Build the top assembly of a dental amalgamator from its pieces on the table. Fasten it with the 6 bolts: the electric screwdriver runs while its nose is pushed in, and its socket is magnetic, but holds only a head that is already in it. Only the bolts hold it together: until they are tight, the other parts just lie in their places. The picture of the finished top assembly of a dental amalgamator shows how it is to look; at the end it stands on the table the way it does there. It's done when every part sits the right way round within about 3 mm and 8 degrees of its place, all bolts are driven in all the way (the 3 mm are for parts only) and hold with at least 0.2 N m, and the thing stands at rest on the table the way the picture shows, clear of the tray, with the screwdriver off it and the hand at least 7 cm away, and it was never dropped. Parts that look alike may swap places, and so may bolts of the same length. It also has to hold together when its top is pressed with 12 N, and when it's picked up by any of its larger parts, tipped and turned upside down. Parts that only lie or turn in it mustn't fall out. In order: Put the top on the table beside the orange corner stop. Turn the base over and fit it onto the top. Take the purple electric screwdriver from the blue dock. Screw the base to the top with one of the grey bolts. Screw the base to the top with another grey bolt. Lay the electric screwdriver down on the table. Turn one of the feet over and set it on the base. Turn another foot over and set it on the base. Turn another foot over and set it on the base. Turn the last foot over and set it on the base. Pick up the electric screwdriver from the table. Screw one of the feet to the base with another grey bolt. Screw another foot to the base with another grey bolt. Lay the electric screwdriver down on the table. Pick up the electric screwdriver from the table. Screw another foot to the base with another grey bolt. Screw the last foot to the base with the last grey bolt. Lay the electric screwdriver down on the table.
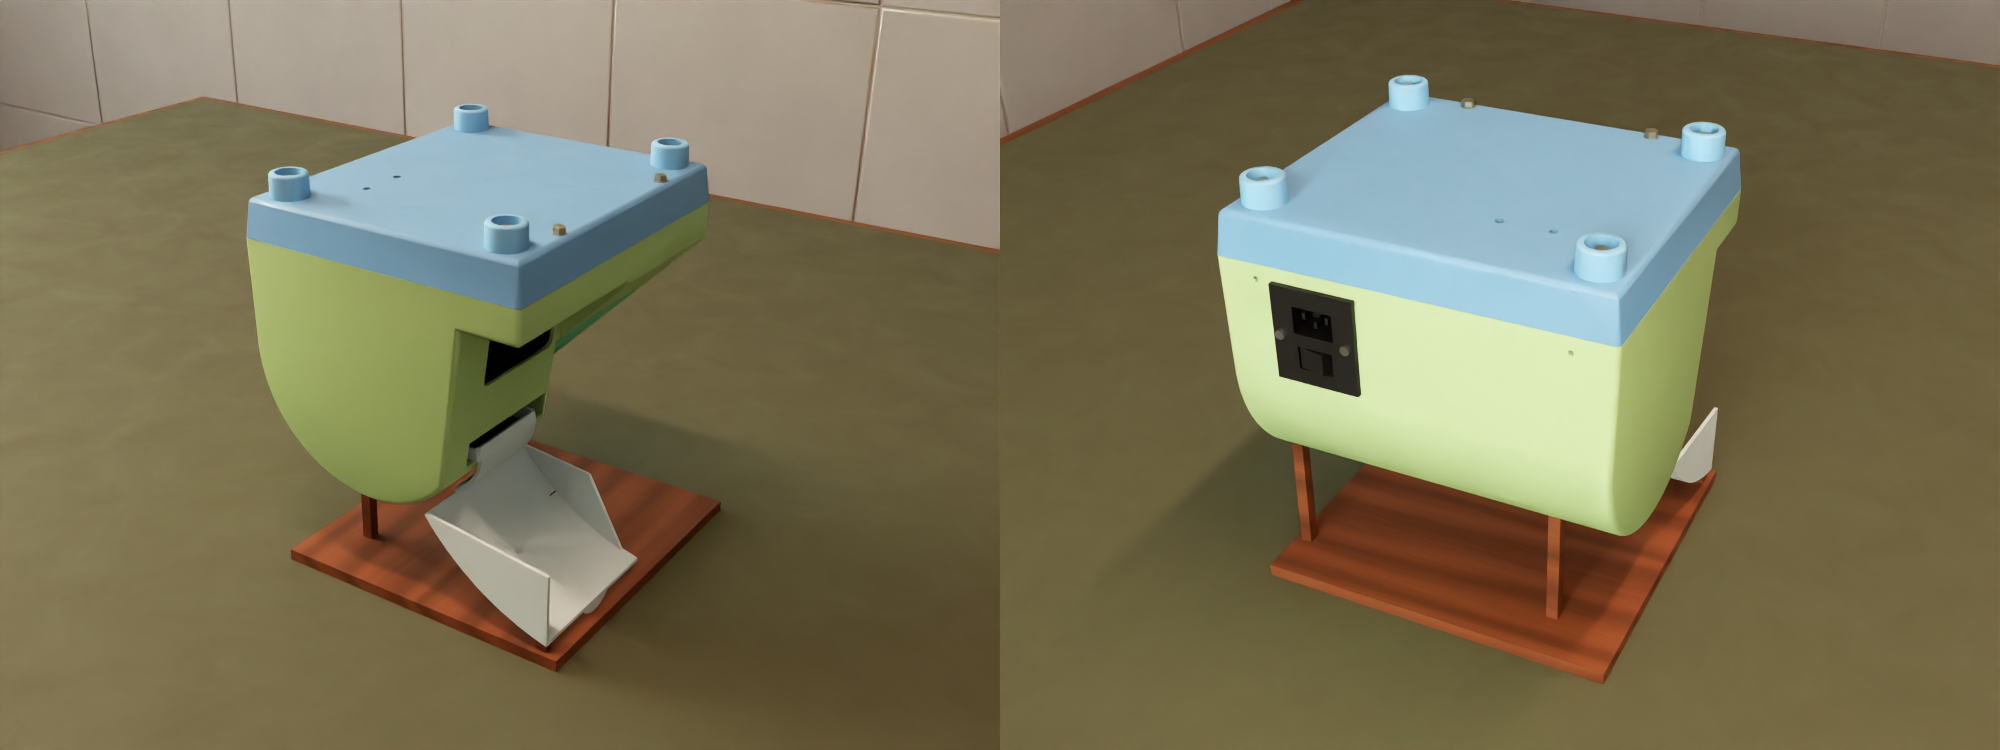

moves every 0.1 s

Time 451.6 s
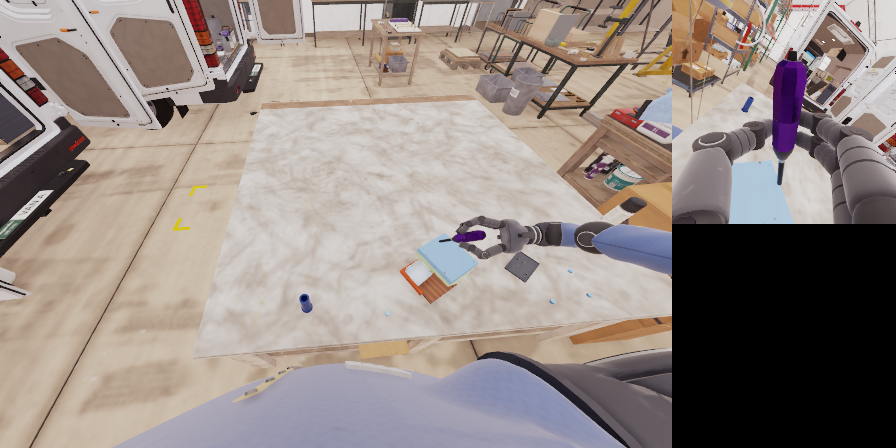C551 R604653360402518507497448586022t500478676i515522677m485524677e692557258 E496551

R529513529514508478500
R532518528513506478500
R533521526511504478500m500476491
R533522525509503478500
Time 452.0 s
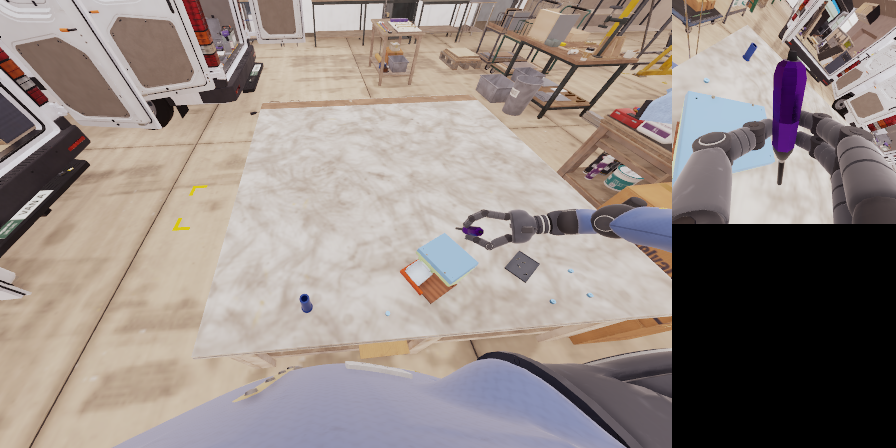C551 R618661373413545521485436575022t500478676i515522677m485524677e692550259 E496551

R534524525508502478500
R535526525508501479500
R535528523507499479500
R534529521506498479500e495548505
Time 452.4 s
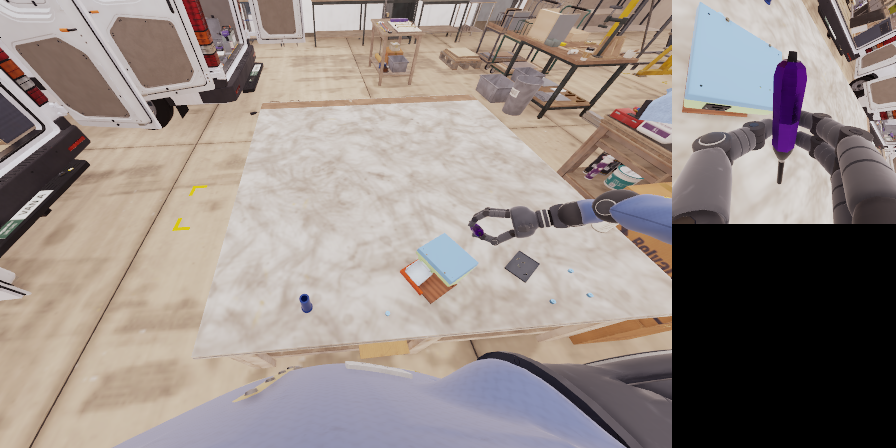C551 R634674384429565528467435568022t500478676i515521677m485524677e692564258 E496551

R533528520505497479500
R533527520505497479500
R532528518504496479500
R532530517503496479500
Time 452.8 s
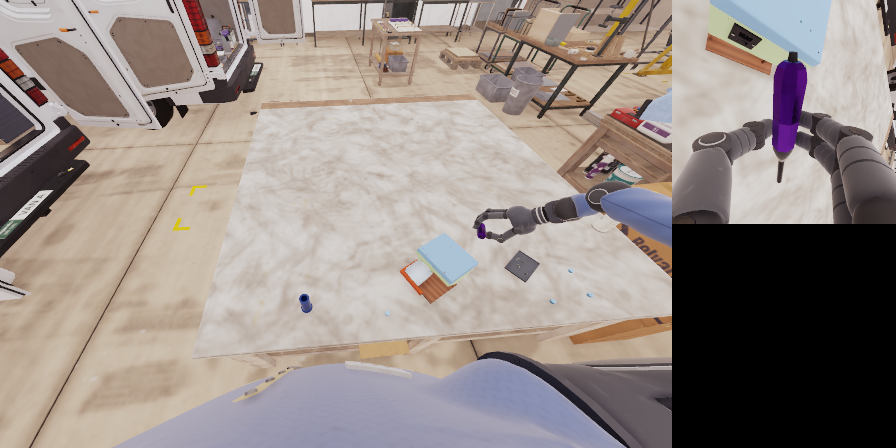C551 R649687393449581530446443562022t500478676i515521677m485524677e689578262 E496551

R533532517502495479500
R534534516502494479500
R533535514501494478500
R533535512500493477500
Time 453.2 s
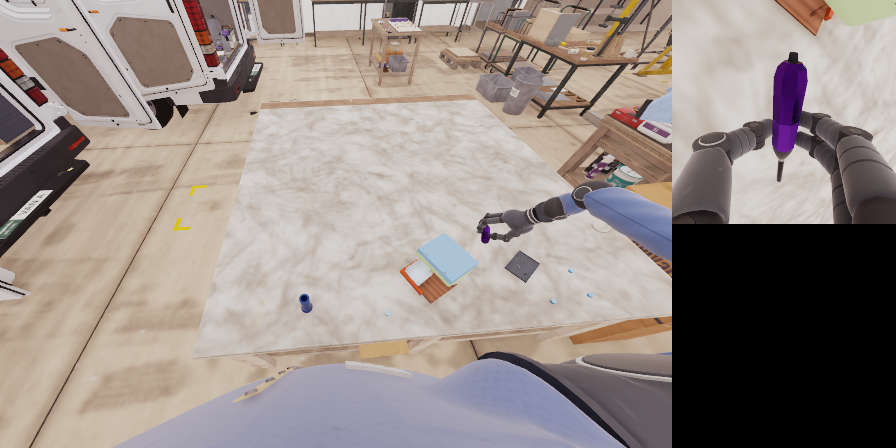C551 R665702400472591529427460555022t500478676i515521677m485524677e685589270 E496551

R532534510500492477500
R530534508499492477500
R526532505499493479500
R521531504498494482500m500476490
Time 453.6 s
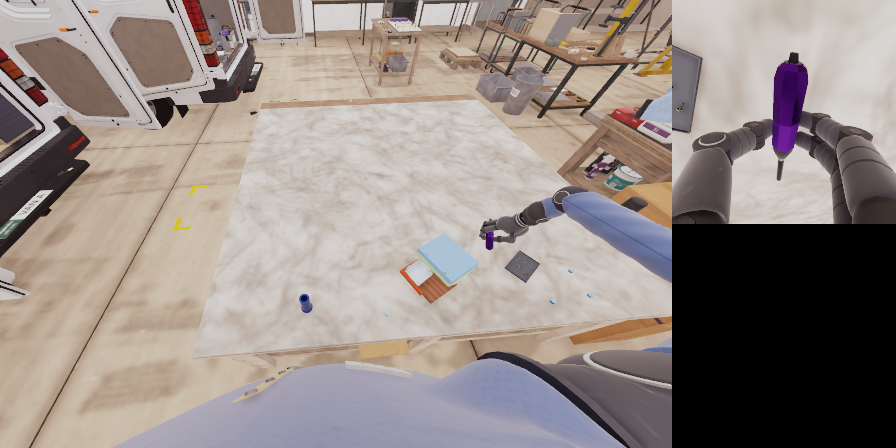C551 R679717404498596526412485546022t500478676i515521677m485524677e680598277 E496551

R515528502498495486500
R509525501499497490500
R504520499500498494500
R501514499
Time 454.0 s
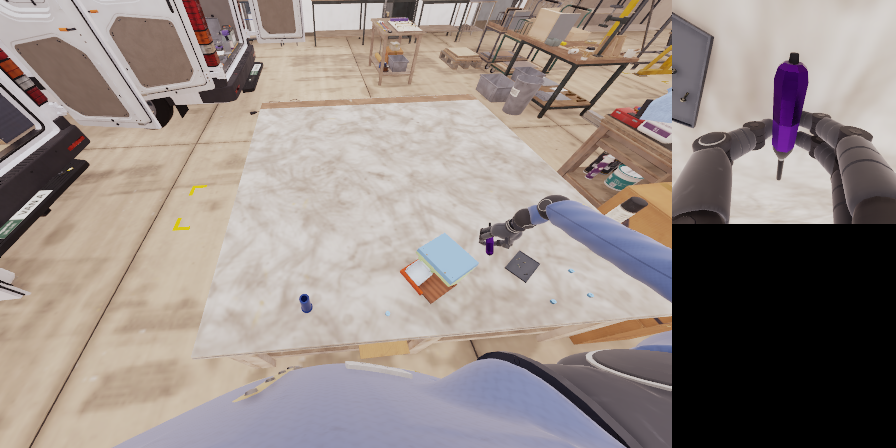C551 R684729405510596524409499541022t500478676i515521677m485524677e677604281 E496551

R499508499500500498500
R498504499
hold
hold
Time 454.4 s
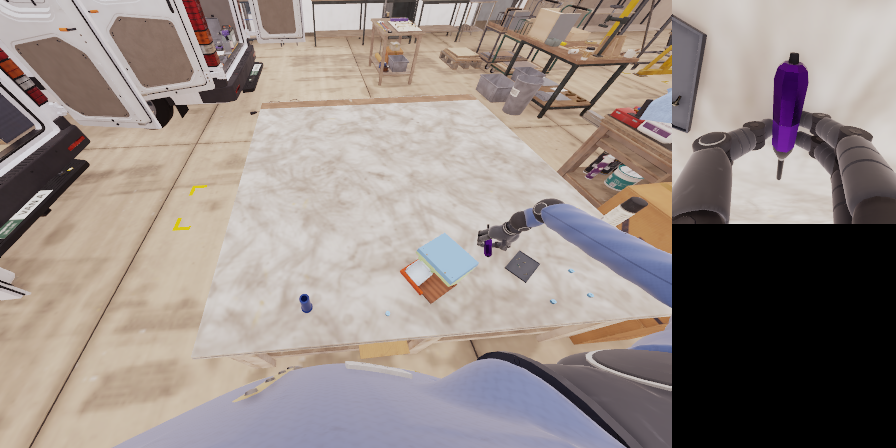C551 R685732405512596524409501541022t500478676i515521677m485524677e676606282 E496551

hold
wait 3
R500499499
R500502499500501500500
R499497499500500500500
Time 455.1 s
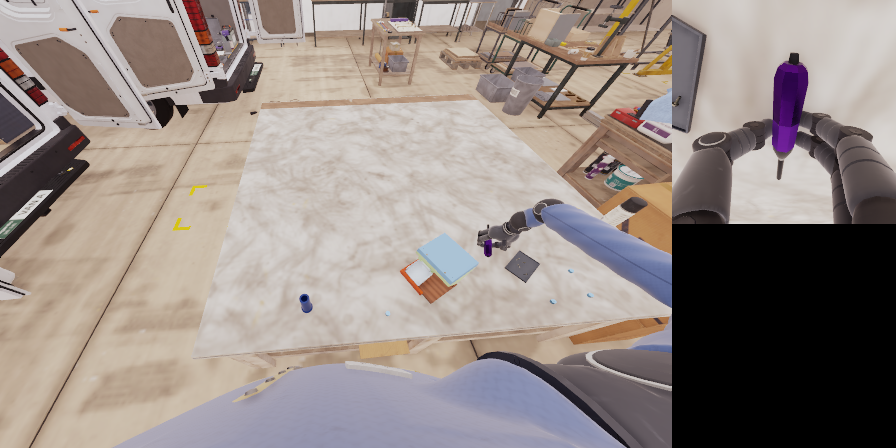C551 R685732405511596524409500541022t500478676i515521677m485524677e676606283 E496551

Ri500482494
R500497499
hold
hold
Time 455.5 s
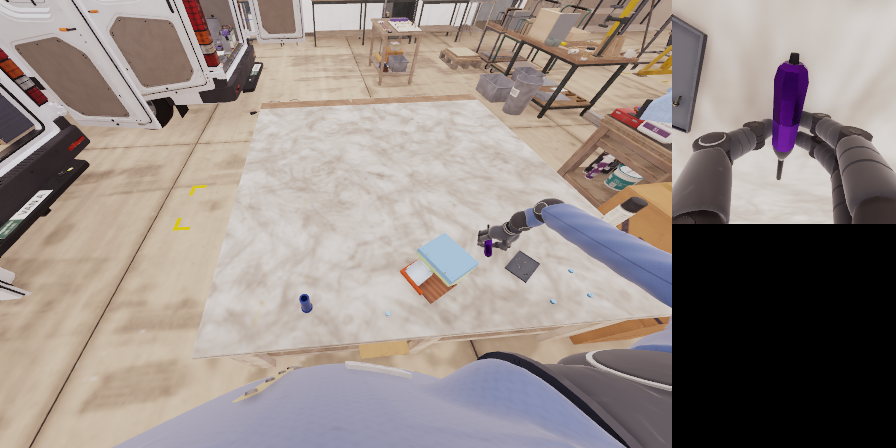C551 R685732405511596524409500541022t500478676i515521677m485524677e676606282 E496551

R499497499
R499498499t500521491i500486495m500481493
R500498499501501500500t500507497i500495498m500493498
Rt500499500i500501500m500501500
R499498499500500500500t500498500i500502500m500502500
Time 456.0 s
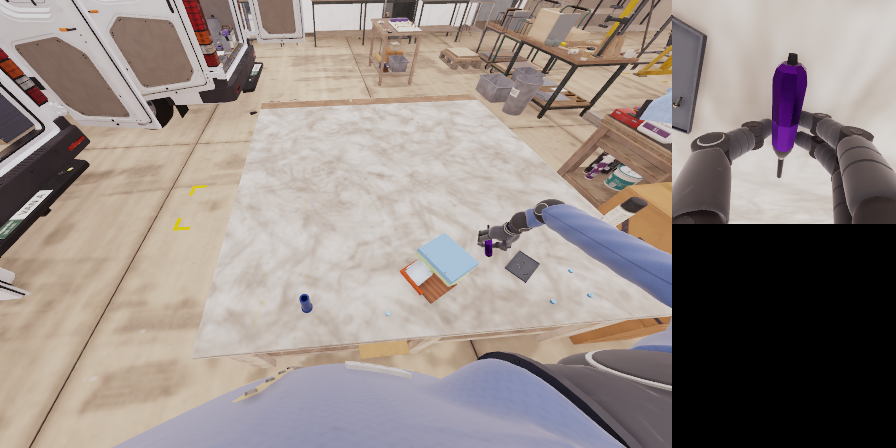C551 R685732405511596525409500542025t500476676i515522677m485525677e676606282 E496551

Rt500498500i500503500m500503500
Rt500497500i500505501m500504500
Rt500489500i500514501m500511501
Rt500488500i500516501m500509501
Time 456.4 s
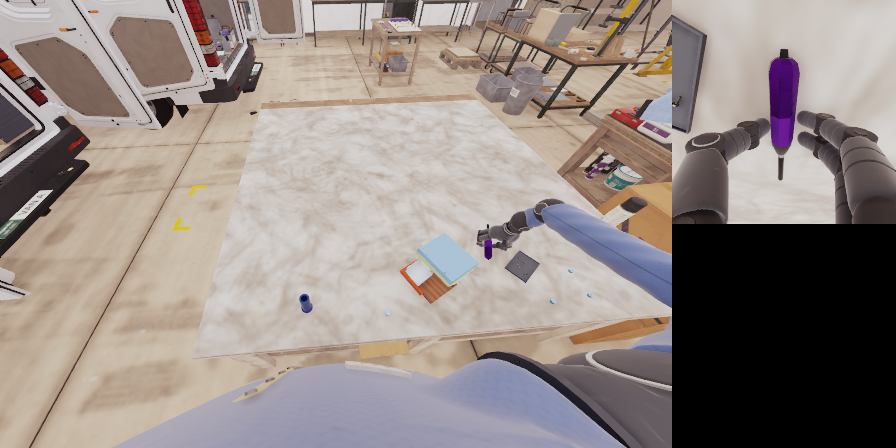C551 R685732405511596524409500541041t500467677i515529678m485532678e676606282 E496551

Rt500491500i500516501m500505501
Rt500497500i500511500
Rt500501500i500507500
Rm500501500
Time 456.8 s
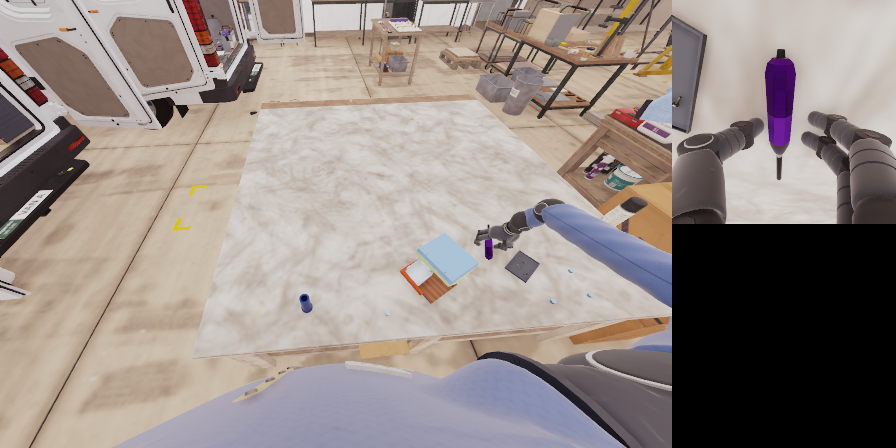C551 R685732405511596524409500541053t500463677i515541678m485535678e676606282 E496551

Ri500502501
Ri500500501
Ri500499501
Ri500499501
Ri500498500
Ri500497500
R500499499i500496500
Ri500496500
Ri500496500
Ri500496500
Ri500496500
Ri500496500
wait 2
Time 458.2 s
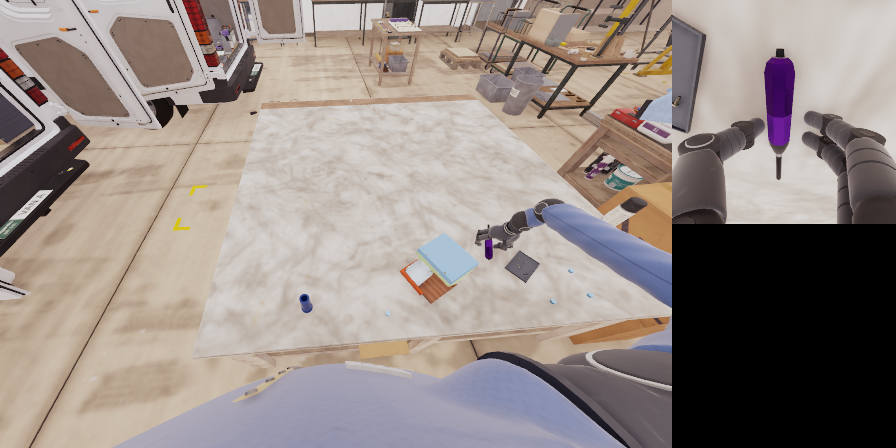C551 R685732405511596524409500541050t500463677i515534678m485536678e676606282 E496551

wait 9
Ri500499499
hold
hold
hold
hold
Ri500500501
hold
Ri500501501
hold
R499497499
R499494499
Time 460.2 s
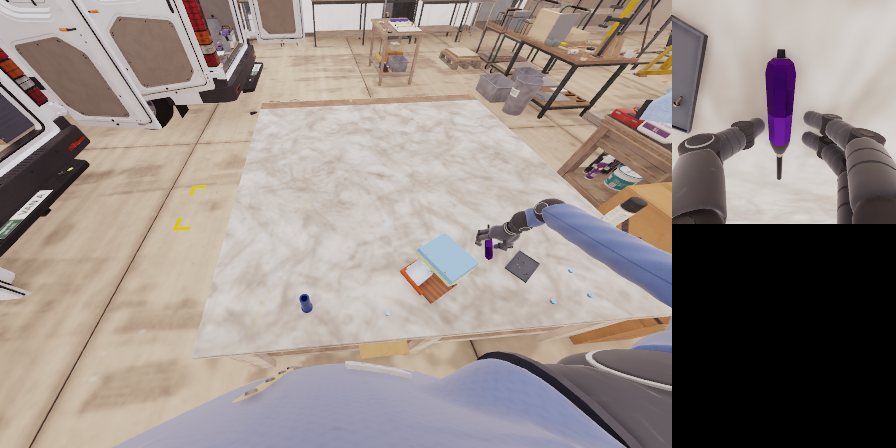C551 R685732405511596524409500541050t500463677i515535678m485536678e676606282 E496551

R500489500i500501500
R500481500
R499475499
R499472499
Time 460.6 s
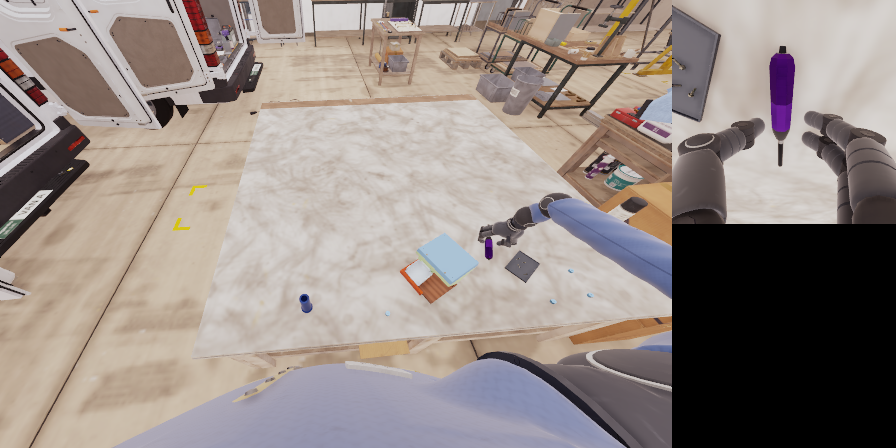C551 R685724405511596525409500541050t500463677i515536678m485536678e677603281 E496551

R499474499
R499480499
R498488499
R499494499
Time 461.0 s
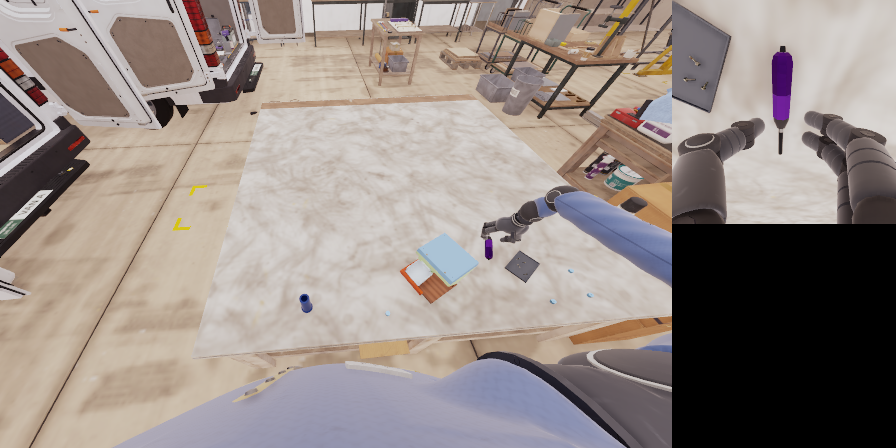C551 R685718405511596525409500541050t500463677i515536678m485536678e679599280 E496551

hold
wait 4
Rt500495502i500504501m500504501
Rt500480505i500519504m500519504
Rt500464504i500533503m500533503
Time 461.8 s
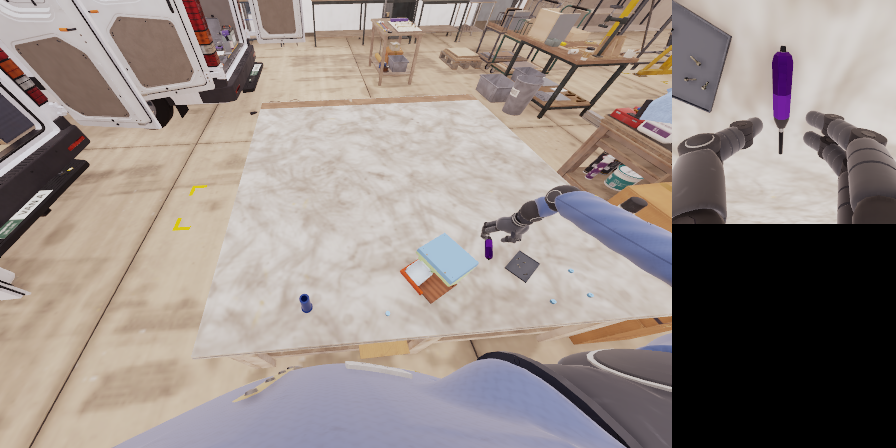C551 R685718405511596524409500541063t500456679i515541680m485542680e679598280 E496551

Rt500454498i500545499m500545499
Rt500468496i500533497m500533497
Rt500483497i500523496m500523496
Rt500490497
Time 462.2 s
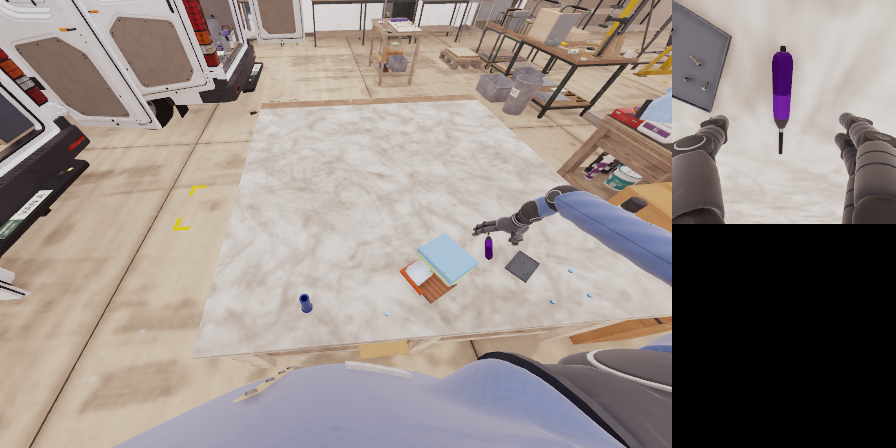C551 R685718405511596524409500541151t500413678i515586679m485586680e679598280 E496551

hold
Rt500497499
hold
hold
